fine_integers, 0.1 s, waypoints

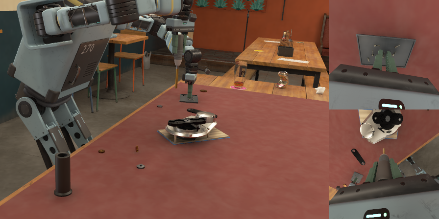R 501 -33 321, 0 1 -100, -51 -86 -1, 31. L 450 436 22, 0 0 -100, 11 -99 0, 11. Base. Camera 906 -1508 532, -28 92 -29, 95 31 6
50051,-3269,32123,-30245,8295,6,3125,45044,43622,2238,-31356,-1748,-17,1096,0,0,0

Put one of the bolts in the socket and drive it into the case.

50007,-3292,32200,-30266,8128,-10,29,45044,43621,1838,-31354,-1759,-28,1096,0,30,1
